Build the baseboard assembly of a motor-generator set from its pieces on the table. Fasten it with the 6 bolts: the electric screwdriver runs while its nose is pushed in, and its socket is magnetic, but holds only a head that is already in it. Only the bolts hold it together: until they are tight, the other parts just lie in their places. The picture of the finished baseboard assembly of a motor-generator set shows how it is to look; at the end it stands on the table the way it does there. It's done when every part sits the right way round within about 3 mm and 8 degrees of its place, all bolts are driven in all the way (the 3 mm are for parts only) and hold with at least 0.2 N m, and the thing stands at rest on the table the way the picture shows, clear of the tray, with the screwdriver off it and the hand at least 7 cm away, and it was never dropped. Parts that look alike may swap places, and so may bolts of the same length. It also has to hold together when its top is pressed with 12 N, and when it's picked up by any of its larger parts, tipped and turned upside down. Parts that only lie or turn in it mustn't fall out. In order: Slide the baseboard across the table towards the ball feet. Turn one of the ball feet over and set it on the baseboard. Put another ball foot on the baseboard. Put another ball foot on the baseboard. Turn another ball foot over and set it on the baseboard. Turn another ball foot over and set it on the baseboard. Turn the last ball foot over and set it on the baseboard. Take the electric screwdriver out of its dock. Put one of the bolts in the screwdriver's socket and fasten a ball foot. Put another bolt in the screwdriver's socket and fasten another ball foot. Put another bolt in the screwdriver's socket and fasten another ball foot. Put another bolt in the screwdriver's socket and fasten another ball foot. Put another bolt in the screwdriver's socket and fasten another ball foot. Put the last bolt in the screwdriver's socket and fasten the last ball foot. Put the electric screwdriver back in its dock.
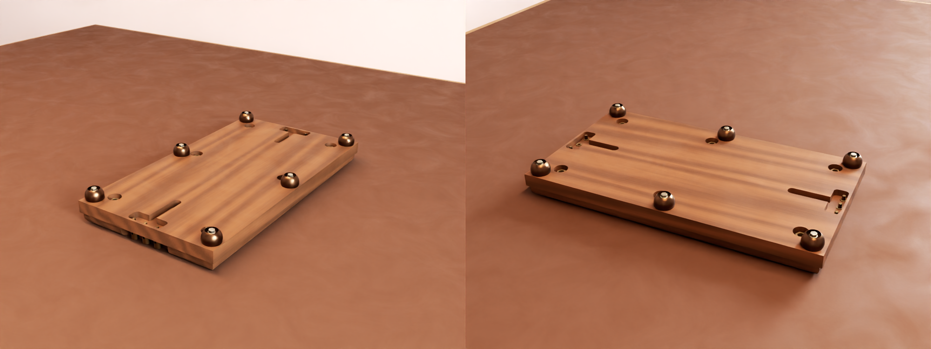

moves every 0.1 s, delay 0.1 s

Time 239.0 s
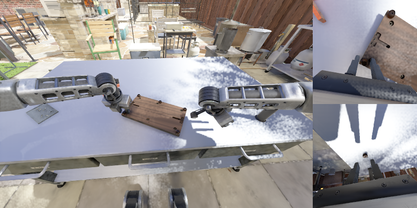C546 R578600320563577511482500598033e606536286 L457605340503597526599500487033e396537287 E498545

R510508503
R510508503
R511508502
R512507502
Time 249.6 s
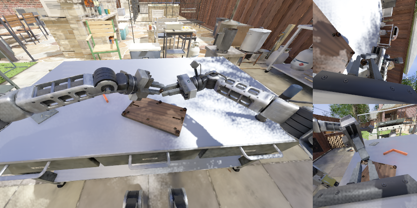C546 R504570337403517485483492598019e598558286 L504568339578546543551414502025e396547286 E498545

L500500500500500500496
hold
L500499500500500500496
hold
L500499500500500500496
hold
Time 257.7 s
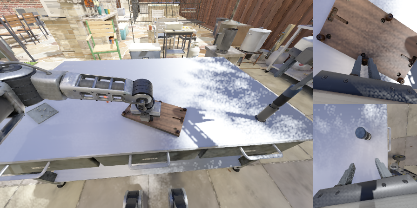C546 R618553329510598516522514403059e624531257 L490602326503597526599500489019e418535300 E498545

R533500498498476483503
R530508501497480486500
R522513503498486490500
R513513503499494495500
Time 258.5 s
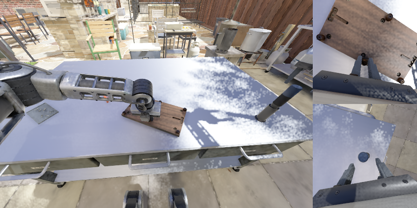C546 R634558330528594519557500418062e626531252 L490602326503597526599500489019e418535300 E498545

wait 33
L500501500
L501503500
L501505500
L501506500
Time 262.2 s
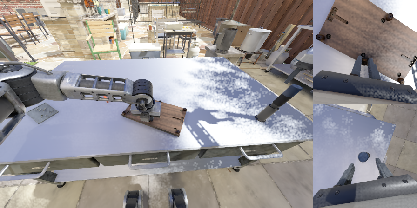C546 R634558330528594519557500418062e626531252 L490603326503597526599500489019e419536300 E498545

L501506500
L500505500
L500505500
L500504500
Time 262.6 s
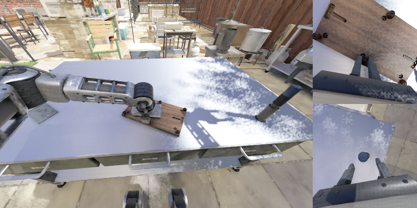C546 R634558330528594519557500418062e626531252 L490605326503597526599500488019e419537300 E498545

L500500500
hold
hold
hold
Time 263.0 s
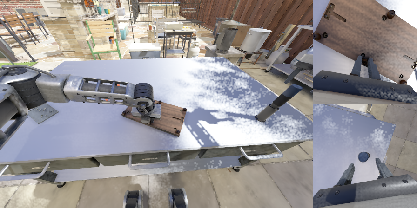C545 R634558330528594519557500418062e626531252 L490605325503597526599500488019e419537300 E498545

hold
hold
L499500500500500500515
L499500500500500500514
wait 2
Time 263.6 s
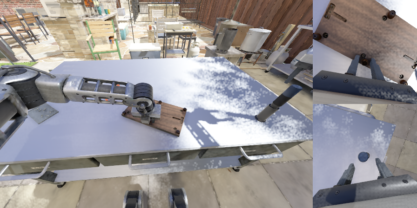C546 R634558330528594519557500418062e626531252 L490605325503597526599500488033e419537300 E498545

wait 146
L500499500
L500495500
L499489500
L494481499501503499500
L487475498501506499500
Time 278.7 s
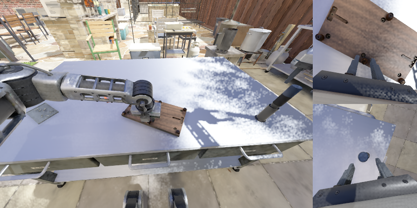C546 R634558330528594519557500418062e626531252 L489601325503596526599500488033e418536300 E498545

L477473497502510499500
L470474496503513498500
L465476495504515498500
L463477495504516498500
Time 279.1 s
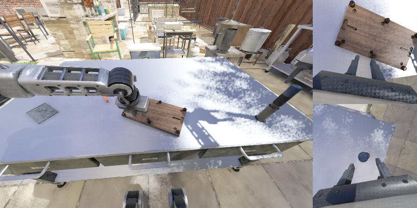C546 R634558330528594519557500418062e626531252 L478590324510595529596498471033e405530294 E498545

L462479494504516498500
L462480493505516498500
L465482495505515499500e466495459
L470486497504513499500
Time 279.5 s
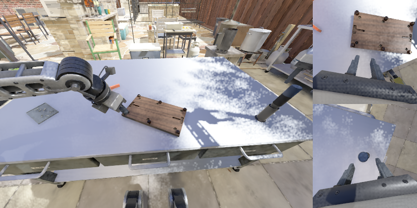C545 R634558330528594519557500418062e626531252 L462580321521592532586498449033e386527278 E498545

L479491498503509499500
L487496498502505500500
L494499499501502500500
L498500500
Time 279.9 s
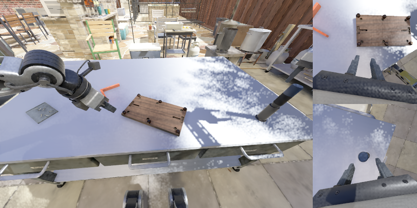C545 R634557330528594519557500418062e626531252 L453576320526591533579500439033e377526266 E498545

hold
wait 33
R500501500
R500506501
R501512502
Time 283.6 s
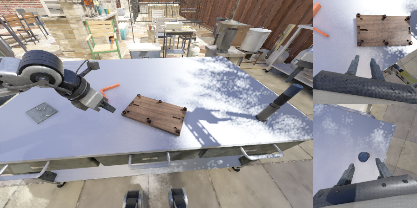C545 R634558330528594519557500418062e626531252 L453576320526591533579500439033e377526265 E498545

R503518503
R505522504
R506523506
R507523506e500499500
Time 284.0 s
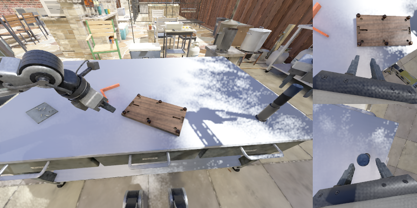C545 R636567332528594519557500418062e626532251 L453576320526591533579500439033e377526265 E498545

R507523505
R507521504
R506518502
R504513501
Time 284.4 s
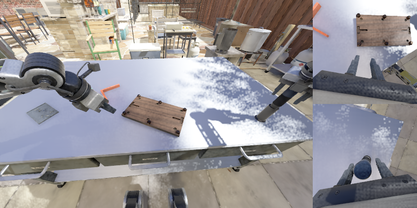C546 R639577334528594519557500418062e626534251 L453577320526591533579500439033e377526265 E498545

R502507500
hold
hold
R500499500500500500460
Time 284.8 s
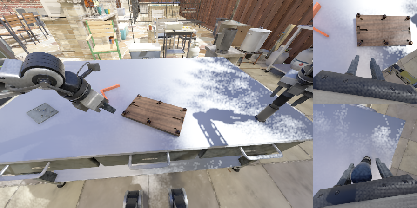C546 R639579334528594519557500418062e626534251 L453577320526591533579500439033e377526265 E498545

R500500500500500500460
R500500500500500500460
R501501499500500500490
R501500499500500500490
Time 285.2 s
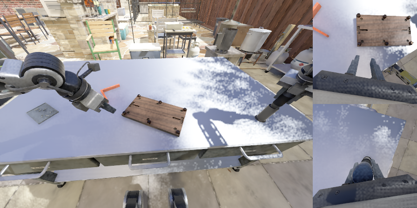C546 R639579334528594520557501418034e626534251 L453577320526591533579500439033e377526265 E498545

R501500499499500500490
hold
hold
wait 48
R501495498
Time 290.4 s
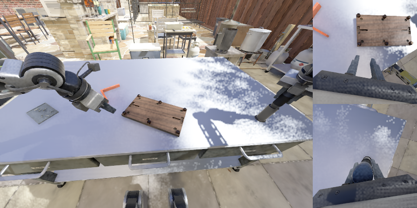C546 R639579334527594520557501418034e626534251 L453577320526591533579500439033e377526265 E498545

R501489499
R501478499
R499469500
R499466500
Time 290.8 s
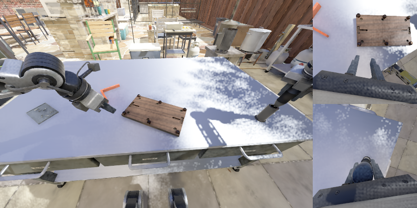C546 R639571334527594519557500418034e625533252 L453577320526591533579500439033e377526265 E498545

R500467500
R500467501
R499466502
R498466500
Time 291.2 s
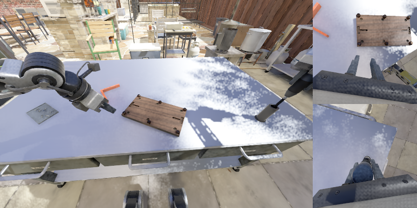C546 R639556334527594519557500418034e624532257 L453577320526591533579500439033e377526265 E498545

R498467498
R493467500500499500500
R486468504500497500500
R474475507499494500500
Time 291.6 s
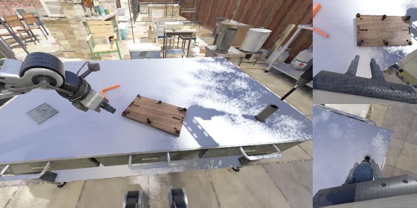C546 R636542334527594520559500419034e622529263 L453577320526591533579500439033e377526265 E498545

R464483509499492500500
R457489511499490501500e493491514
R454492512499489501500e492488513 Le500501500
R453494513499489501500
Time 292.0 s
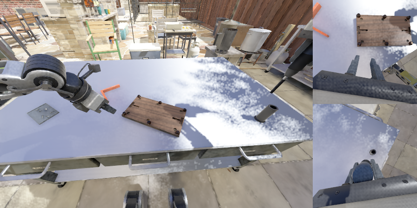C545 R618537339523595522570499429034e619526269 L453578320526591533579500439033e377527265 E498545

R454494514499490501500e488491518
R455494514499489501500e489485514
R456495511500489501500e490483511
R455495510500489501500e489482510
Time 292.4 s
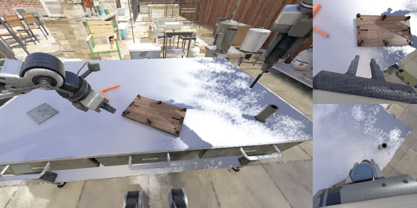C546 R598535345518595524581499441034e614520276 L453577320526591533579500439033e377526265 E498545

R452495509500489501500e487479511
R451496507500489501500e486479510
R451496504500489500500
R452497501500489500500
